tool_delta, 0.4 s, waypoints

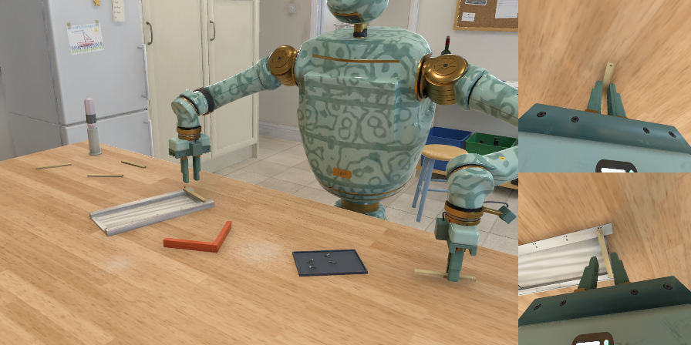R -195 457 1239, 0 100 1, 79 0 61, 24. L 400 501 804, 0 100 0, -25 0 -97, 11. Base. Camera 1286, 0 33 94, 100 -1 0

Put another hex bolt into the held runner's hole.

R500500500 L500500458500500500489 B500500500
